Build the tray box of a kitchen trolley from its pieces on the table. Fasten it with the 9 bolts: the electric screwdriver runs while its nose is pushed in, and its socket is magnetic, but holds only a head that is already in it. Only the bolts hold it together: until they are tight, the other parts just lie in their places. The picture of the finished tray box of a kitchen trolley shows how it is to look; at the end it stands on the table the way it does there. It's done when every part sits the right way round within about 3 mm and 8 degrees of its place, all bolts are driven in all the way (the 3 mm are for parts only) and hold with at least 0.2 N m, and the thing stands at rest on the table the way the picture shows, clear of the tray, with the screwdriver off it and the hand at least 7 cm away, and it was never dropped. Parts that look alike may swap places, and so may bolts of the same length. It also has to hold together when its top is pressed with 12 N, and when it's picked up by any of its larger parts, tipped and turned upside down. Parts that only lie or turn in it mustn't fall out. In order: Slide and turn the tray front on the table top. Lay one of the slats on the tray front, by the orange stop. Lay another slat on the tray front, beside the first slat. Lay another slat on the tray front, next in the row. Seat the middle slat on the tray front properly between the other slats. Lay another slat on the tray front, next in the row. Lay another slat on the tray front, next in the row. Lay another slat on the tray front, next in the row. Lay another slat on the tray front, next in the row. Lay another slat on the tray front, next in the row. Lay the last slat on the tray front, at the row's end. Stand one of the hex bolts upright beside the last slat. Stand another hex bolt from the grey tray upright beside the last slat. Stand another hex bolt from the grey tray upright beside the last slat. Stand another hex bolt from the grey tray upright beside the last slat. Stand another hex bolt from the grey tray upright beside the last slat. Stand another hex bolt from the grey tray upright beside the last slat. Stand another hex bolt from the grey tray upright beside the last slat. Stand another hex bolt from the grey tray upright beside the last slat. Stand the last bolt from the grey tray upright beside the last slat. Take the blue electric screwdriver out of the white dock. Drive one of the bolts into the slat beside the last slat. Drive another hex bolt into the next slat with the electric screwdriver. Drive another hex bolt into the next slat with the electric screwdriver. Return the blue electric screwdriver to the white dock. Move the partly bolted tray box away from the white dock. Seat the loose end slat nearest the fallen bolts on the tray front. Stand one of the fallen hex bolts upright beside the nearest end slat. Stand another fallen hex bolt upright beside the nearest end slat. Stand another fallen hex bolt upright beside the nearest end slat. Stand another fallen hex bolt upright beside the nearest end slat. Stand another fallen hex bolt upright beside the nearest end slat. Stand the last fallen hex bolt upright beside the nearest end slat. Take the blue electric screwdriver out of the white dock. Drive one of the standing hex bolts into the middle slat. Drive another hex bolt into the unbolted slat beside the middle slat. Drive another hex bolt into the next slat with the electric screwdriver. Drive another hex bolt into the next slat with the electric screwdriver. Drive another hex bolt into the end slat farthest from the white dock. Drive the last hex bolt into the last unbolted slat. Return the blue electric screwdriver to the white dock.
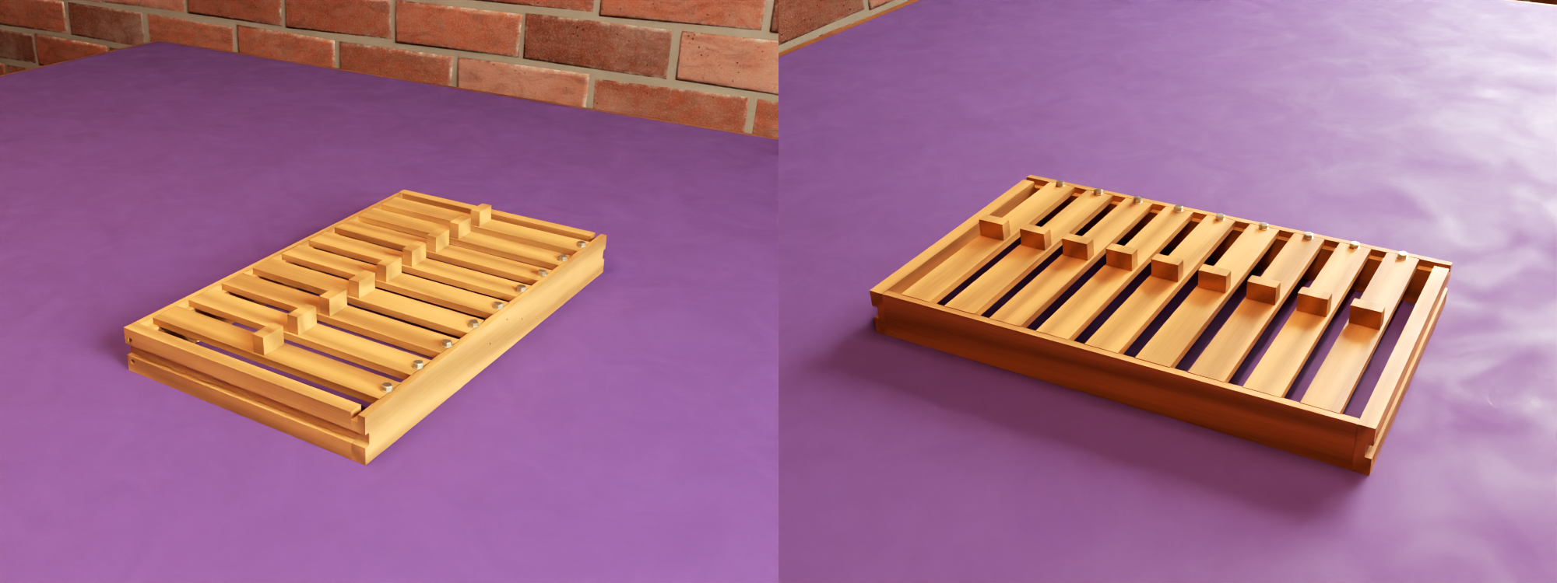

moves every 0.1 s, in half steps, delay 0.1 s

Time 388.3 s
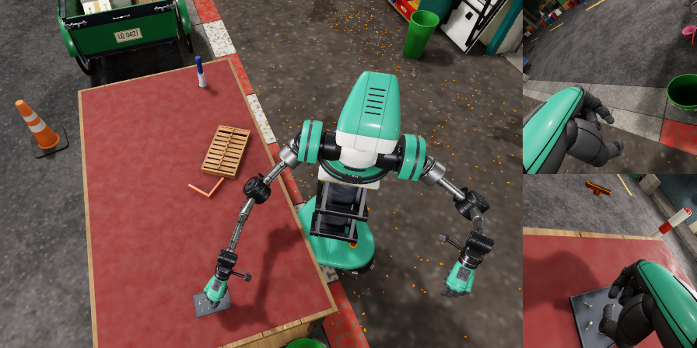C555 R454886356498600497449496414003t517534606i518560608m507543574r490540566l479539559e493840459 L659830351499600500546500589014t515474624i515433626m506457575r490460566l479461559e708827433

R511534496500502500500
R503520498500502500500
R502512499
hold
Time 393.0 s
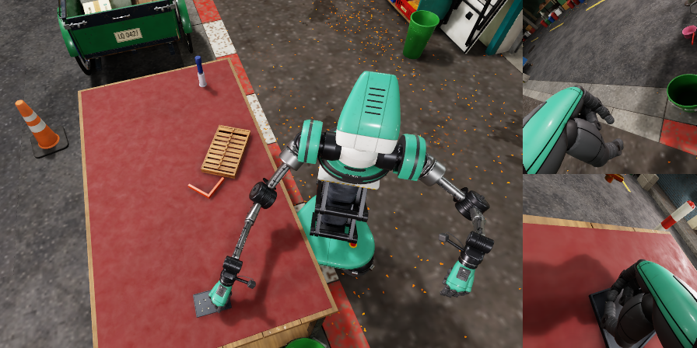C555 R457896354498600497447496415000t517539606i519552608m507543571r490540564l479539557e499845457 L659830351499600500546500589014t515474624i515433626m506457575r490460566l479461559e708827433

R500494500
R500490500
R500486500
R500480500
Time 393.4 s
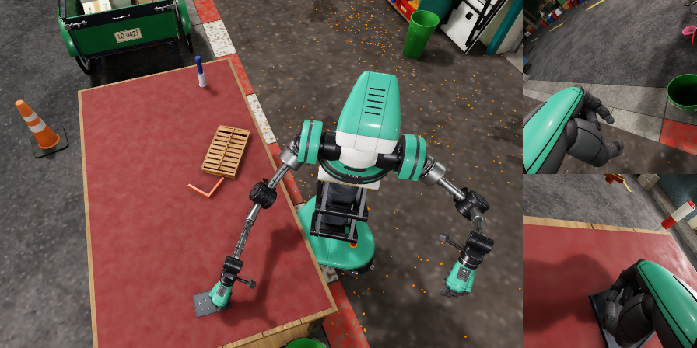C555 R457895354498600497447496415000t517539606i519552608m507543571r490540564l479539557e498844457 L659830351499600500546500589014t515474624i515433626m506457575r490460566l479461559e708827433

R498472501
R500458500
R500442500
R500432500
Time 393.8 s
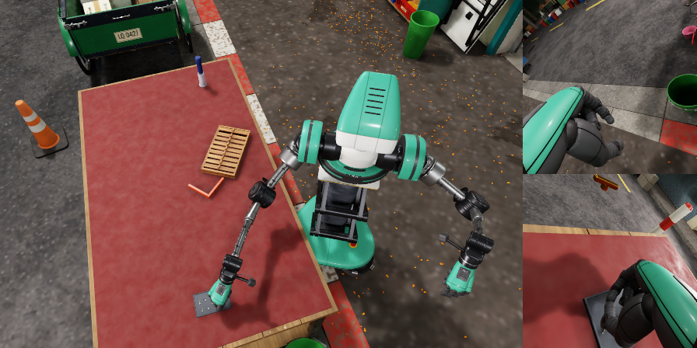C555 R457889354498600497447496415000t517539606i519552608m507543571r490540564l479539557e497844457 L659830351499600500546500589014t515474624i515433626m506457575r490460566l479461559e708827433

R500430500
R502440499
R500458500
R501478502
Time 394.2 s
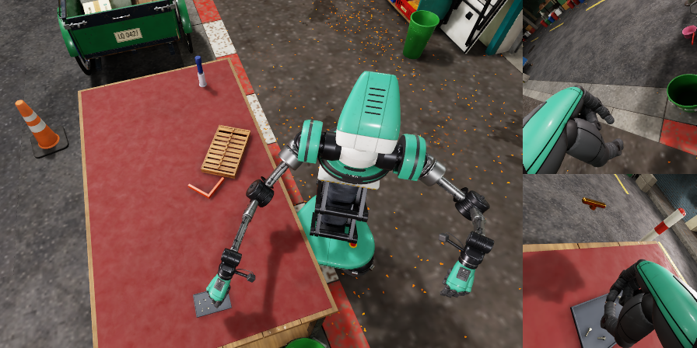C555 R457874354498600497447496415000t517539606i519552608m507543571r490540564l479539557e495840457 L659830351499600500546500589014t515474624i515433626m506457575r490460566l479461559e708827433

R500490500
hold
hold
hold
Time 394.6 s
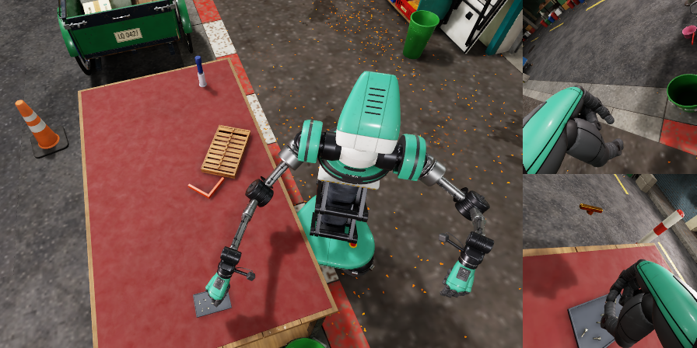C555 R457872354498600497447496415000t517539606i519552608m507543571r490540564l479539557e495839457 L659830351499600500546500589014t515474624i515433626m506457575r490460566l479461559e708827433

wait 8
B496499498
B485495491
B471490482
B458487475
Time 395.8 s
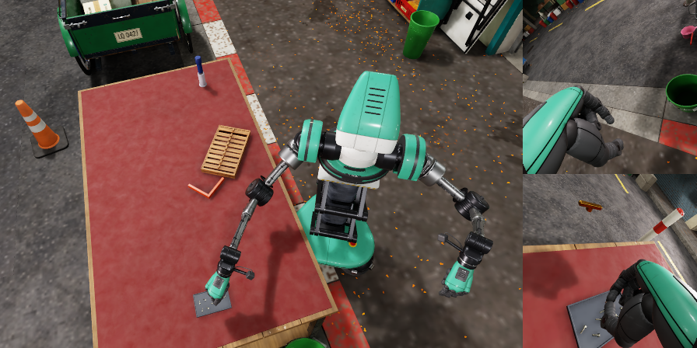C555 R456872357498600498446497416000t517539606i519552608m507543571r490540564l479539557e494839460 L657831352499600501547500588014t515474624i515433626m506457575r490460566l479461559e707827434

B451485471
B450484471
B456486474
B467490480
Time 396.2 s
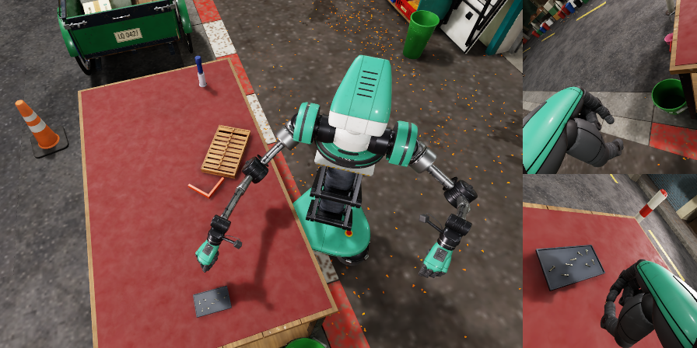C555 R442871392498600497439496421000t517539606i519552608m507543571r490540564l479539557e489839490 L643829371499600500554501584014t515474624i515433626m506457575r490460566l479461559e699827447

B483494489
B490496494
B484493490
B472487482
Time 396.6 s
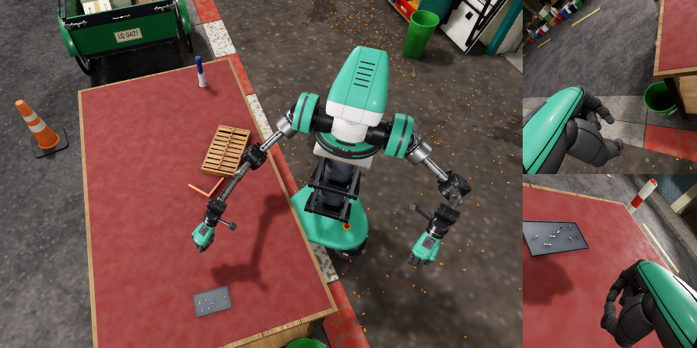C555 R437871408498600497436496423000t517539606i519552608m507543571r490540564l479539557e488839505 L637830379499600500557500582014t515474624i515433626m506457575r490460566l479461559e696827453

R497490515 B461481476
B454479472
B454479472
B460482475
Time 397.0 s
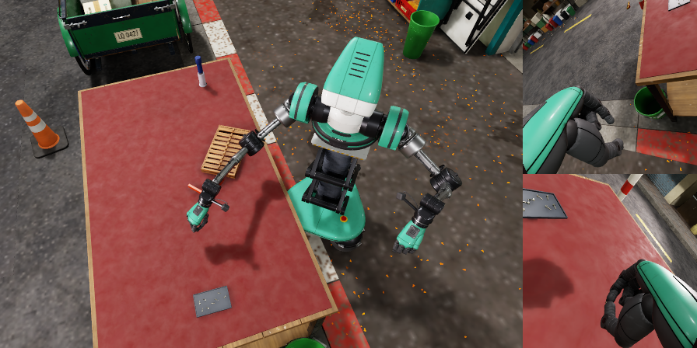C555 R427872437498600497431496428000t517539606i519552608m507543571r490540564l479539557e485839530 L624830394499600500563500578014t515474624i515433626m506457575r490460566l479461559e689827464

B470486481
B484492489
hold
hold
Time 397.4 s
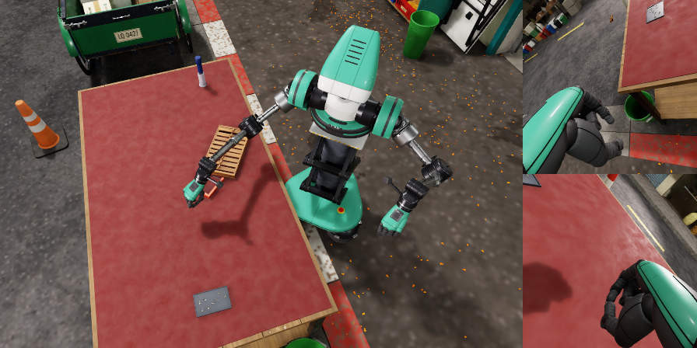C555 R421871462497600497427496432000t517539606i519552608m507543571r490540564l479539557e483839551 L615829408499600500567501574014t515474624i515433626m506457575r490460566l479461559e683827473

hold
hold
hold
hold
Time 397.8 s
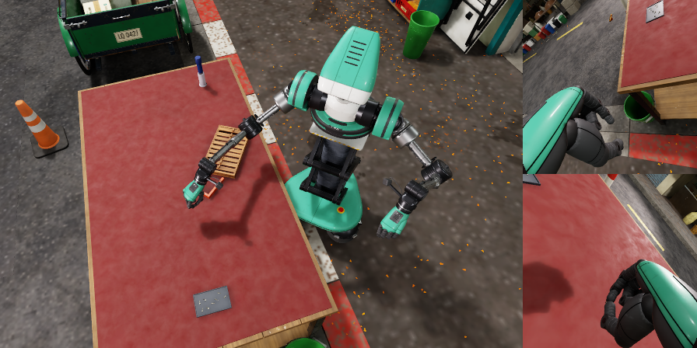C555 R421872461497600498427496432000t517539606i519552608m507543571r490540564l479539557e483839551 L615830407499600500567500574014t515474624i515433626m506457575r490460566l479461559e683827473

hold
hold
hold
hold
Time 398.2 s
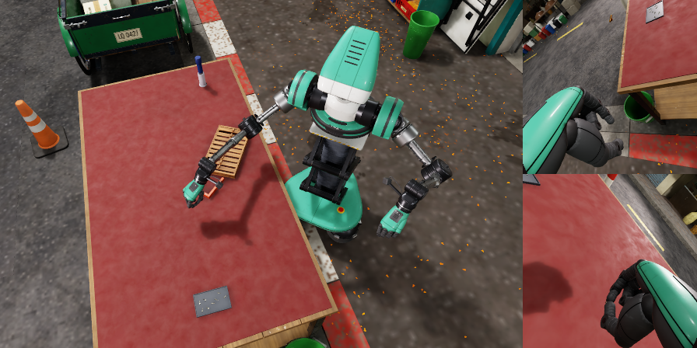C555 R421872461497600498427496432000t517539606i519552608m507543571r490540564l479539557e483839551 L615830407499600500567500574014t515474624i515433626m506457575r490460566l479461559e683827473

hold
R502500508
R503500517500498500500
R506502538498494501500
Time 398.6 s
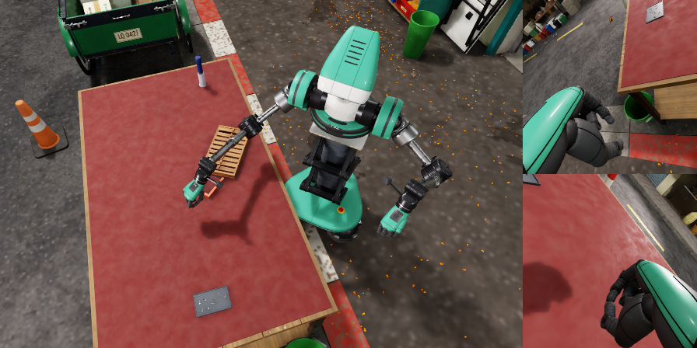C555 R421872462497600498427496432000t517539606i519552608m507543571r490540564l479539557e483840551 L615830407499600500567500574014t515474624i515433626m506457575r490460566l479461559e683827473

R508504558498492501500
R511504579498492501500
R514502591496490500500
R513504599496488500500i500498499
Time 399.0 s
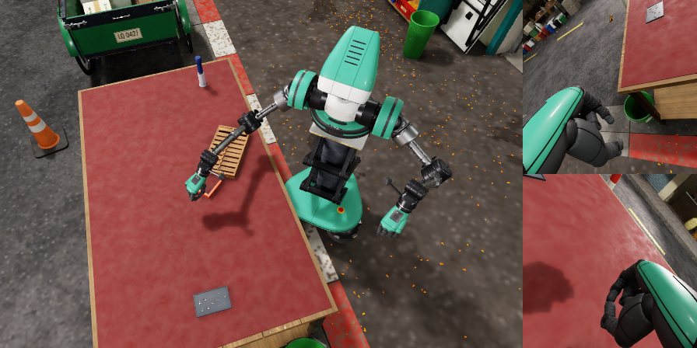C555 R423872473496600496430495428000t517539606i519552608m507543571r490540564l479539557e481844565 L615830407499600500567500574014t515474624i515433626m506457575r490460566l479461559e683827473

R514502600498486501500
R515502602498486501500
R517504601497486499500
R516504599497486499500
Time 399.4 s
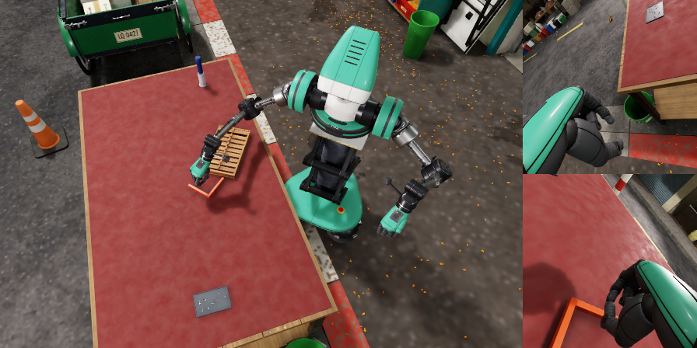C555 R425873495495600493438491422000t517539606i519552608m507543571r490540564l479539557e481845591 L615830407499600500567500574014t515474624i515433626m506457575r490460566l479461559e683827473

R516502599497486499500
R516504599497488499500
R517504601497488499500
R515504602498488501500
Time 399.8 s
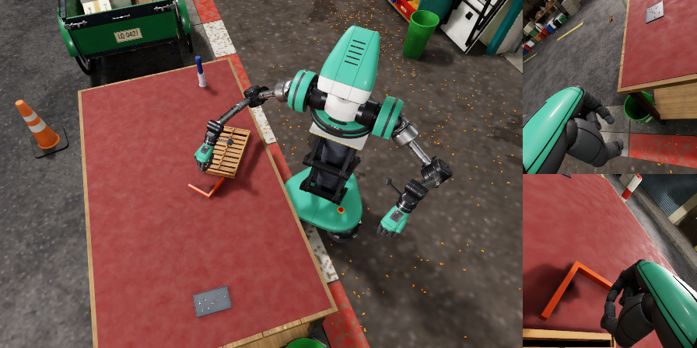C555 R429874516495599490446489417000t517539606i519552608m507543571r490540564l479539557e489845611 L615830407499600500567500574014t515474624i515433626m506457575r490460566l479461559e683827473

R515504602498488501500
R515506602497488499500
R513506603497486499500
R512506601497486499500
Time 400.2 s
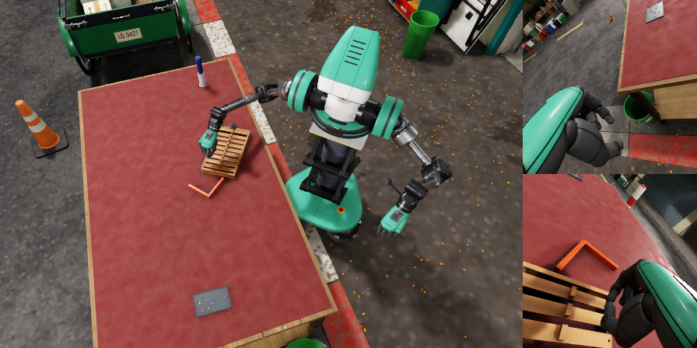C555 R432874537495599487453486413000t517539606i519552608m507543571r490540564l479539557e503850622 L615830407499600500567500574014t515474624i515433626m506457575r490460566l479461559e683827473

R516506599497488499500
R516506599497488499500
R515506602497488499500
R513506603497488499500
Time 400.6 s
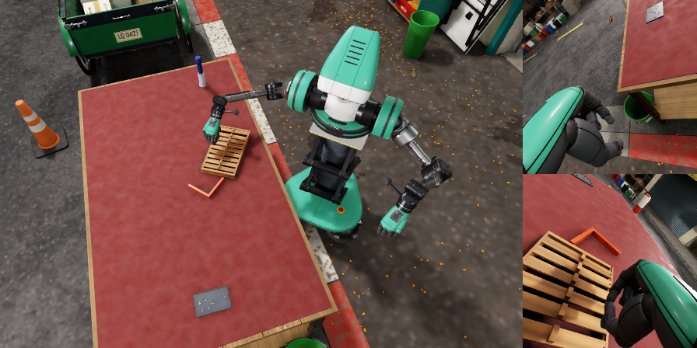C555 R436876558496599484462483409000t517539606i519551608m507543571r490540564l479539557e515853628 L615830407499600500567500574014t515474624i515433626m506457575r490460566l479461559e683827473

R515506602497486499500
R516506599497486499500
R514508596497488499500
R512512581497490499500
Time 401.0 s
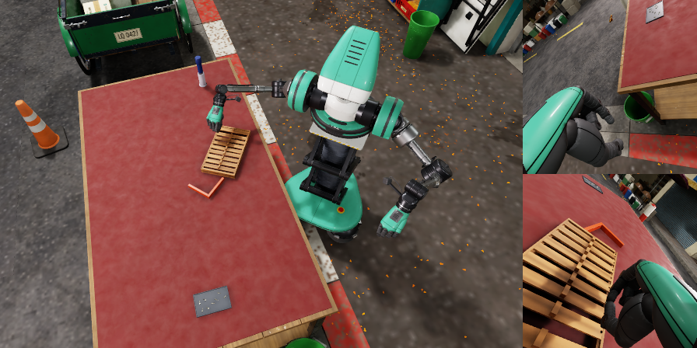C555 R439877582497598481472481406000t517539606i519551608m507543571r490540564l479539557e524852632 L615830407499600500567500574014t515474624i515433626m506457575r490460566l479461559e683827473

R509520564497492499500
R505524541
R502524520
R500520507
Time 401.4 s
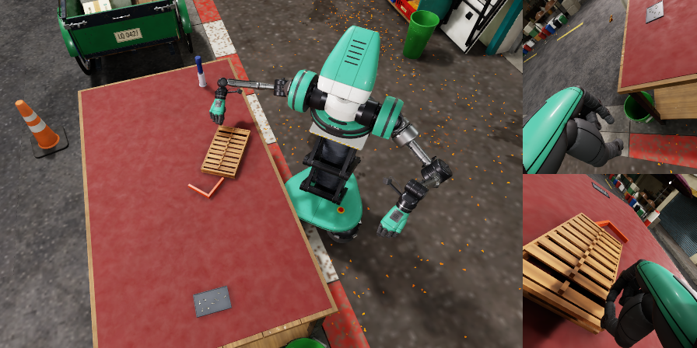C555 R441880593498598479477479405000t517539606i519551608m507543571r490540564l479539557e525852633 L615830407499600500567500574014t515474624i515433626m506457575r490460566l479461559e683827473

R499512503
R501506502
hold
hold
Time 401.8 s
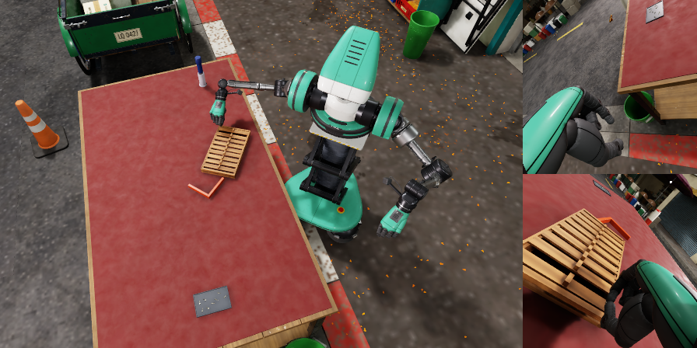C555 R441883594498598479476479405000t517539606i519551608m507543571r490540564l479539557e526853633 L615830407499600500567500574014t515474624i515433626m506457575r490460566l479461559e683827473

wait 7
Ri500499499
hold
hold
hold
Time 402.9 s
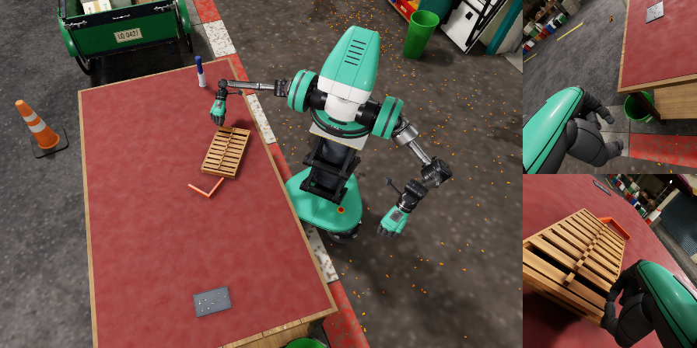C555 R441883594498598479476479405000t517539606i519552608m507543571r490540564l479539557e526853633 L615830407499600500567500574014t515474624i515433626m506457575r490460566l479461559e683827473

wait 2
R500500500
R500504500
R502508499
R502512499
R502514499
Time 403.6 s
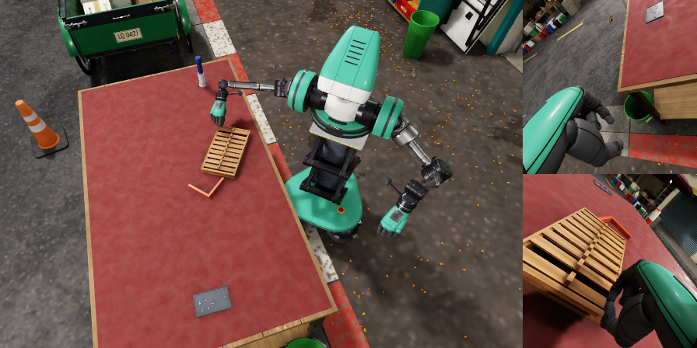C555 R441885594498598479476479405000t517539606i519552608m507543571r490540564l479539557e526853633 L615830407499600500567500574014t515474624i515433626m506457575r490460566l479461559e683827473

R501514502
R501510502
R500506500502500499500
hold
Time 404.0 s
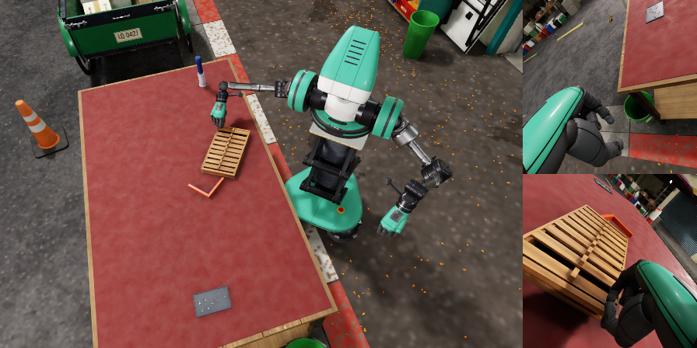C555 R441887594498598479476479405000t517539606i519552608m507543571r490540564l479539557e526854632 L615830407499600500567500574014t515474624i515433626m506457575r490460566l479461559e683827473

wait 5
R500502500
hold
R503502501
R503502501
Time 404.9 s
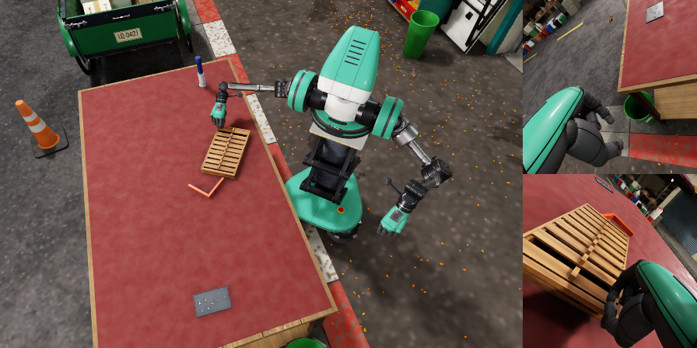C555 R441888594499598480476480405000t517539606i519552608m507543571r490540564l479539557e526854632 L615830407499600500567500574014t515474624i515433626m506457575r490460566l479461559e683827473

R500502500
hold
R500502500
R500502500
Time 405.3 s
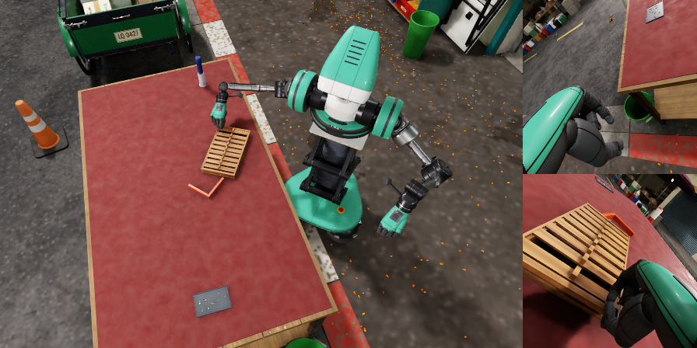C555 R441888594499598480476480405000t517539606i519552608m507543571r490540564l479539557e526854632 L615830407499600500567500574014t515474624i515433626m506457575r490460566l479461559e683827473

R500502500
R500502500
R500502500
R500500500
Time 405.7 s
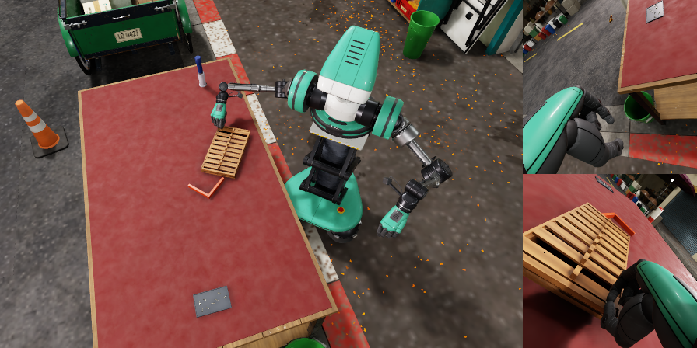C555 R441889594499598480476480405000t517539606i519552608m507543571r490540564l479539557e526854632 L615830407499600500567500574014t515474624i515433626m506457575r490460566l479461559e683827473

hold
hold
hold
hold
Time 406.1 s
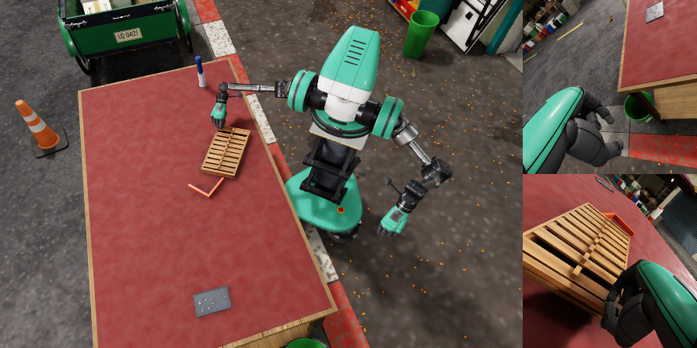C555 R441889594499598480476480405000t517539606i519552608m507543571r490540564l479539557e526854632 L615830407499600500567500574014t515474624i515433626m506457575r490460566l479461559e683827473

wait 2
Ri500499500
Rt500499500i500501500
hold
Rt500498500i500502500
Rt500497500i500503500
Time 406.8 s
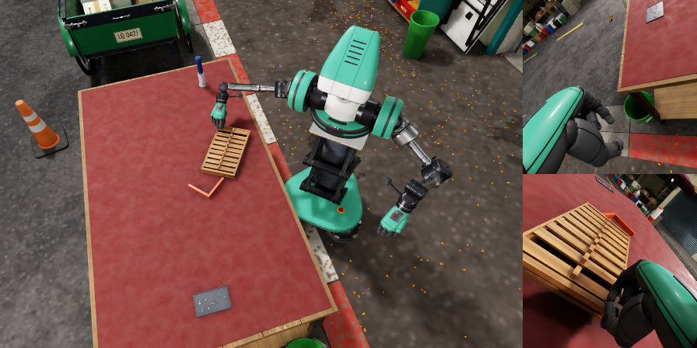C555 R441889594499598480476480405000t517539606i519552608m507543571r490540564l479539557e526854632 L615830407499600500567500574014t515474624i515433626m506457575r490460566l479461559e683827473

hold
hold
Rt500498501
hold
